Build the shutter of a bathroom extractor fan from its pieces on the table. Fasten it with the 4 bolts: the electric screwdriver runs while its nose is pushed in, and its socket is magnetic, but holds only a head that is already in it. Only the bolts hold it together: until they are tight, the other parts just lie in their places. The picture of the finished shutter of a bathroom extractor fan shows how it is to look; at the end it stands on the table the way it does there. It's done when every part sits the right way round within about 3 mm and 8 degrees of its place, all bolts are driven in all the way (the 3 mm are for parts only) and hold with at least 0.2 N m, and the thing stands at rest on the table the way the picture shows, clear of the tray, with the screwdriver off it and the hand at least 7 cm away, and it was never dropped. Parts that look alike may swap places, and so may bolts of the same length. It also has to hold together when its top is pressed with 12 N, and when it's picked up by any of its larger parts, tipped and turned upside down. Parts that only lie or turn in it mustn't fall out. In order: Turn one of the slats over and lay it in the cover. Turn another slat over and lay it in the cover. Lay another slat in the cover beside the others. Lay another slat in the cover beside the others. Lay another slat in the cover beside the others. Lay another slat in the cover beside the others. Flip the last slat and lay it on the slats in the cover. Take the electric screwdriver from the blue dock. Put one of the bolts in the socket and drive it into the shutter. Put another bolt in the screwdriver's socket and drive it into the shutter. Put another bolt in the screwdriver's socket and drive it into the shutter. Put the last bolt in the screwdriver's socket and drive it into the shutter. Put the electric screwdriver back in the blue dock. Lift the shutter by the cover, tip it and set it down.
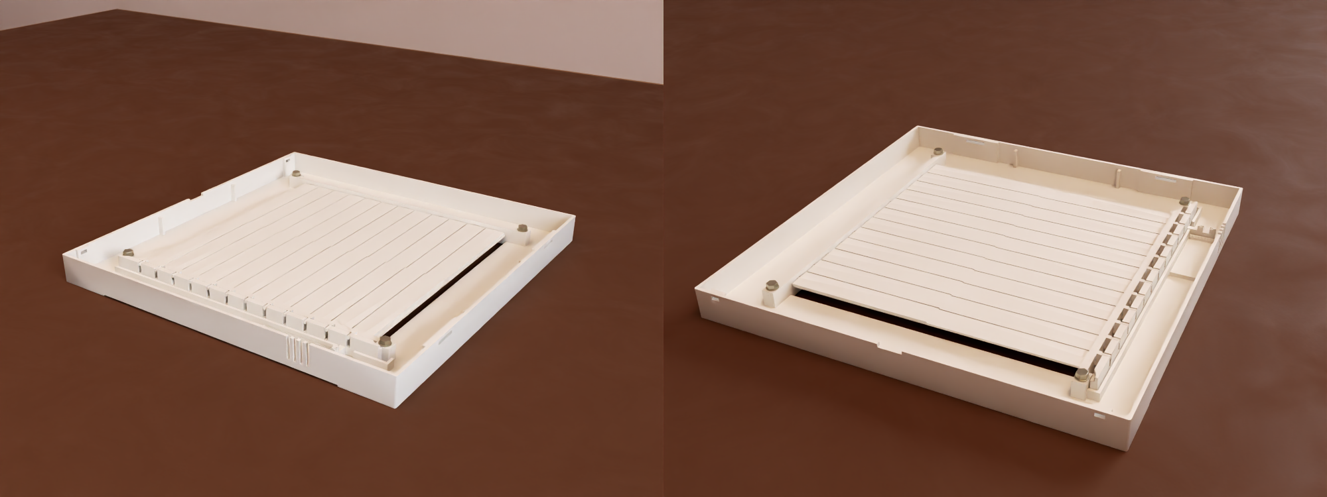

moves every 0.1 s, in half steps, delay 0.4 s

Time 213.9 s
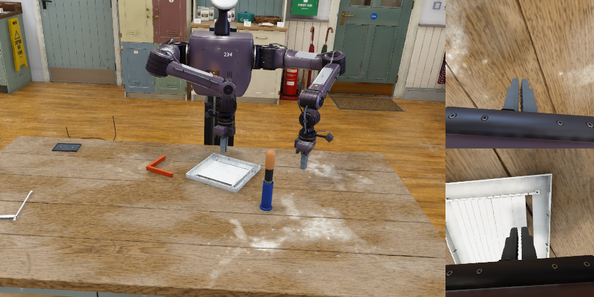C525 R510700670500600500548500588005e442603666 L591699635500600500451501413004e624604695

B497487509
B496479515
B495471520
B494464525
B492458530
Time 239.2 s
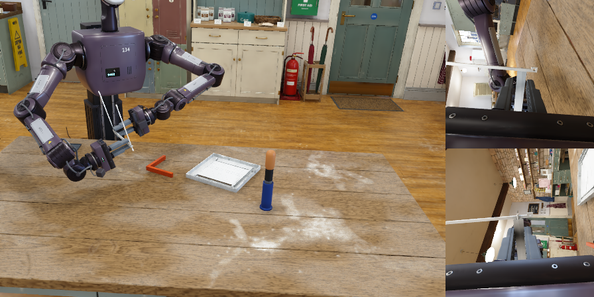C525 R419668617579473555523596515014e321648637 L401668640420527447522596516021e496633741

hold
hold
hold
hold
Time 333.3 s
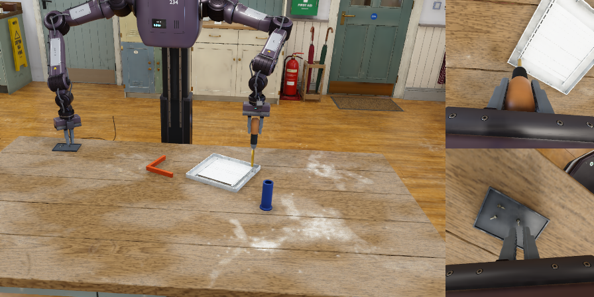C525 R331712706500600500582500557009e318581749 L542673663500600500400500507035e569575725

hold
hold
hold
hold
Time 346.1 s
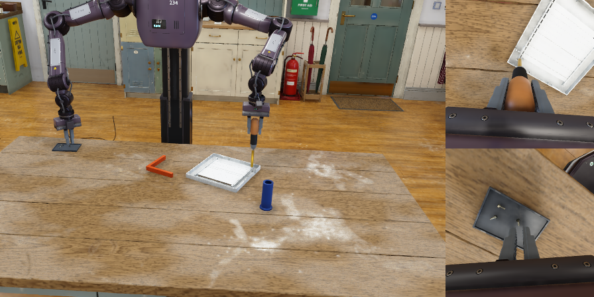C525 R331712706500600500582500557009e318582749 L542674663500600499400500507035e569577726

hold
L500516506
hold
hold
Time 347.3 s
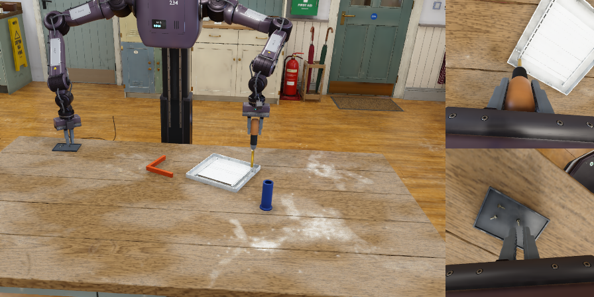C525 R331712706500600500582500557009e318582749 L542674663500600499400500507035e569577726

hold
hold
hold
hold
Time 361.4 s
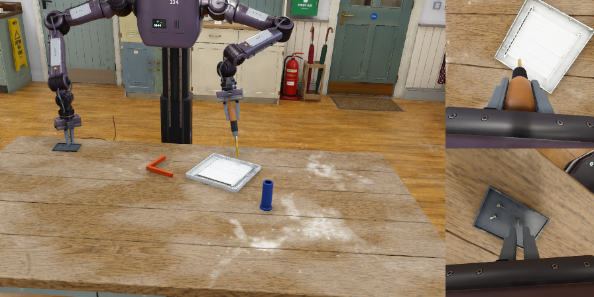C525 R331711706500600500582500557009e318581749 L517665677516595472402518504035e570579731

L439486492506500503500e453460409
L429484491506500503500e443462408
L419482489506500503500e429464410
L407480488507500504500e417460413
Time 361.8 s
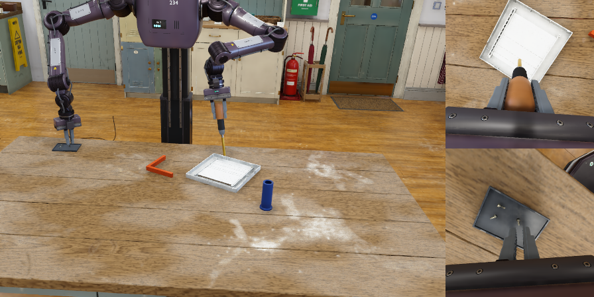C525 R331712706500600500582500557009e318581749 L504663675515596474401516505035e562584716

L401478488507500504500e409454421
L403478489507502504500e407450434
L403480489507502507500e406446444
L403480489508500506500e403444455
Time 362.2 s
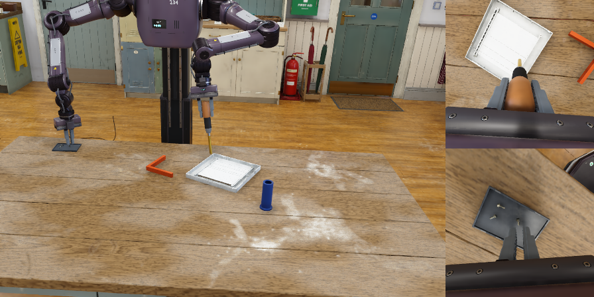C525 R331712706500600501582500557009e318581749 L489660673513597479401514505035e550575696

L404478488507500504500e400442467
Re501502496 L403478486506500506500e400446478
L403484489507500507500e403458486
Re499504501 L403480489508500506500e408472495
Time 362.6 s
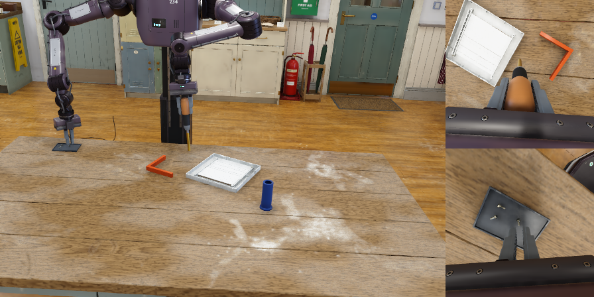C525 R331712706500600501582500557009e318581749 L466657670509598485401510507035e529564681

L403478486507500504500
L403480489507500504500e414498506
L401476488506500506500e409482513
L407480488506500506500
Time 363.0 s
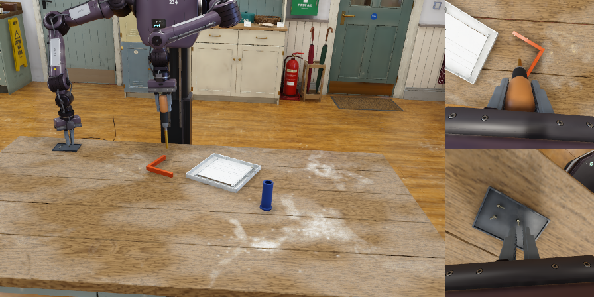C525 R331712706500600501582500557009e318581748 L444653666506599491400506507035e507553676

L424490491506500506500
L449508497
L475510497500500503500
hold
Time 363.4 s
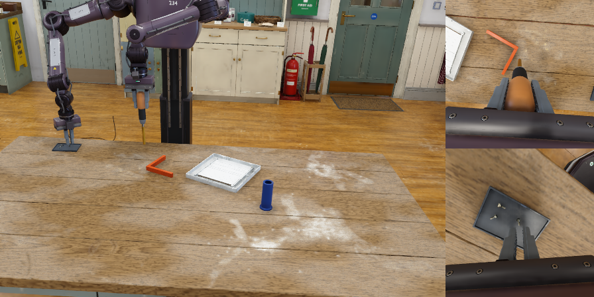C525 R331712706500600500582500557009e317581749 L421649663502600497400503507035e487550677

hold
hold
hold
hold
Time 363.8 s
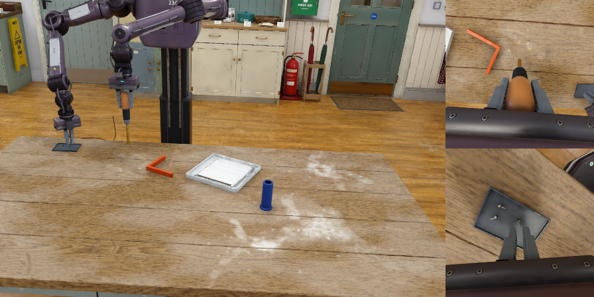C525 R331712706500600500582500557009e317581749 L408649661500600500400500507035e476552680

hold
hold
hold
hold
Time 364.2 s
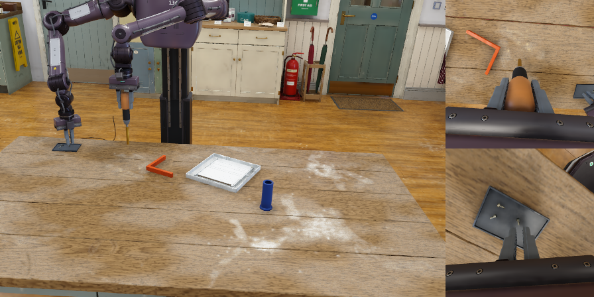C525 R331712706500600500582500557009e317581749 L408649661499600500400499507035e476552680

hold
hold
hold
hold
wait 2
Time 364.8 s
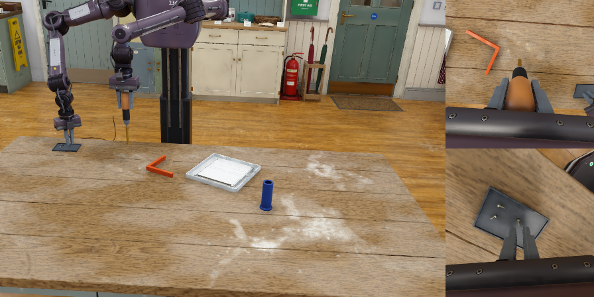C525 R331712706500600500582500557009e317581749 L408649661500600500400500507035e476553680

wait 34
R501504501
R499516504500498500500
R499524504
R500518503499498501500
R501510501
hold
hold
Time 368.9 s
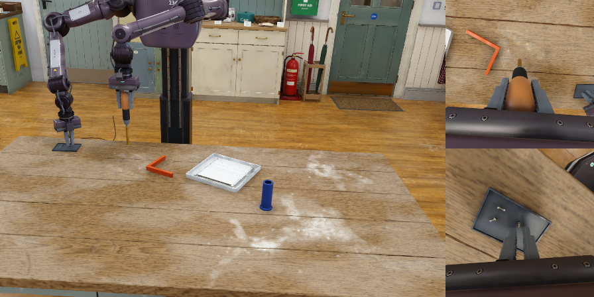C525 R330714706500600501582499557009e318582749 L408649661500600500400500507035e476553680

R500498503501500501497
hold
hold
R501498501500500500504
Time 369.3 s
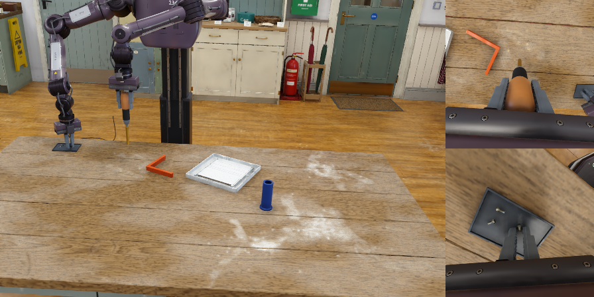C525 R330717706500600500581500558009e319585748 L408649661500600500400500507035e476553680

hold
hold
hold
R500498506
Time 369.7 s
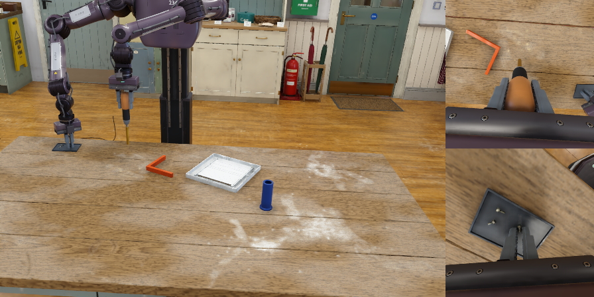C525 R330717706499600501581500558003e319585748 L408649661500600500400500507035e476553680

R499498507
R499500507
hold
R500502503
R500502503500500500495
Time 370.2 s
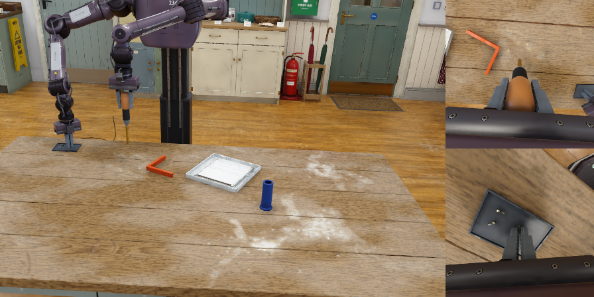C525 R330717707500600501581500558003e319585748 L408649661500600500400500507035e476553680

hold
hold
hold
hold
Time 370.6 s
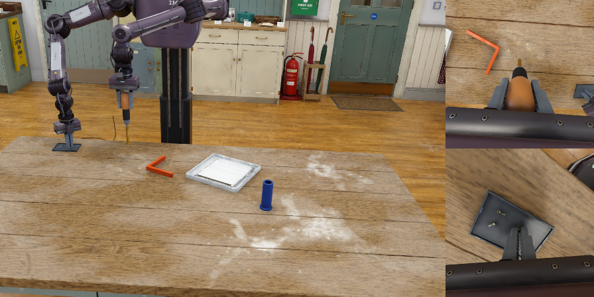C525 R330717707500600501581500558003e319585748 L408649661500600500400500507035e476553680

hold
hold
hold
hold
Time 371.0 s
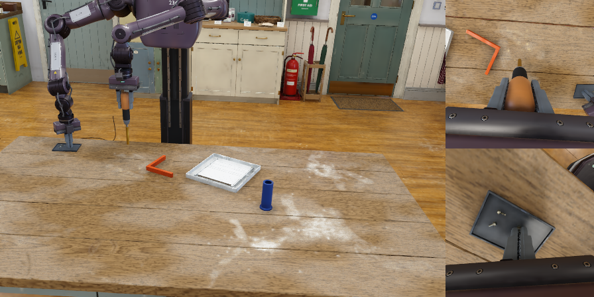C525 R329717707500600500582500558002e319585748 L408649661500600500400500507035e476553680

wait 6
R503484503
R503456503
R507440493496484499500
R513442485492462497500
R519460476487446498500
R520480472486434500500
R521492470484430501500
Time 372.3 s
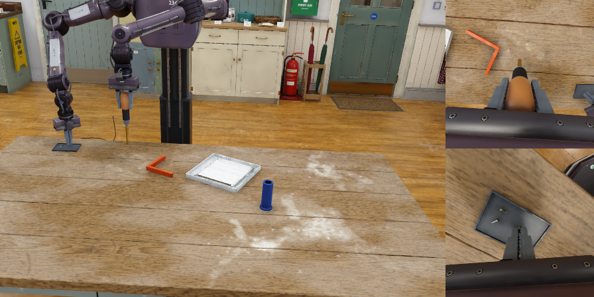C525 R329711707500600500580500559002e317581749 L408649661500600500400500507035e476553680

R523496469482430501500
R523496469482430504500
R521494470482430507500
R523492469480430508500
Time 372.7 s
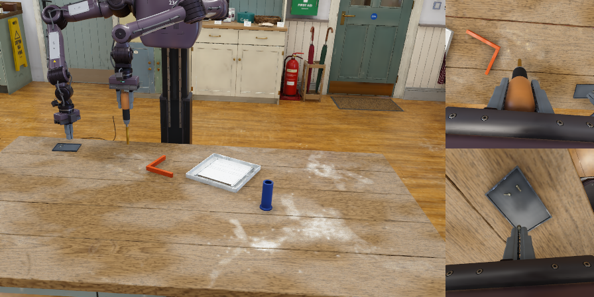C525 R333704701503600492547506588002e315575752 L408649661500600500400500507035e476553680

R523494469479430510500
R523494469479432513500
R521494470479432513500e502502487
R523492472479432515500
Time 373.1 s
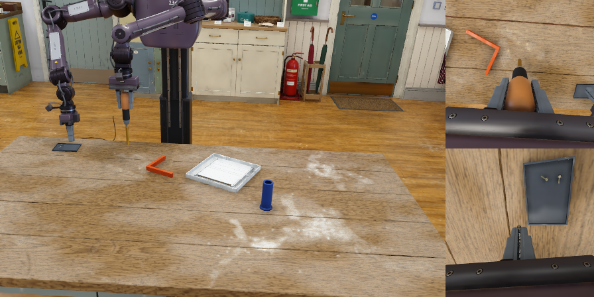C525 R338703694507598481495520598002e316576752 L408649661500600500400500507035e476553680

R521492470476434518500
R523494472477434520500
R521492470476434521500
R523492472474436522500
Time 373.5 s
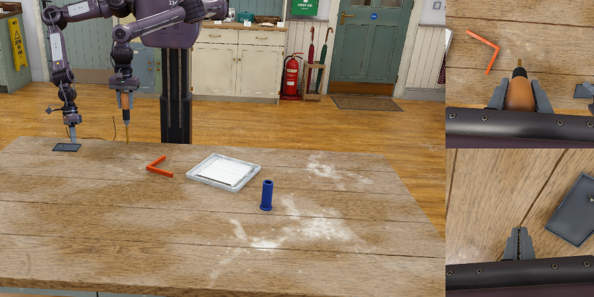C525 R342702686512595470444531577002e316576751 L408649661500600500400500507035e476553680

R526494472473436524500
R533492471469438522500
R540492475466440520500
R553496479462444515500
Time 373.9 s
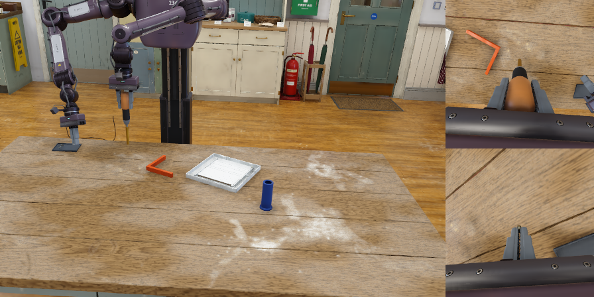C525 R347701679516590460410530533002e316577749 L408649661500600500400500507035e476553680

R567496479458448508500
R584494485452456497500
R599496492448464487500
R609496500446470480500
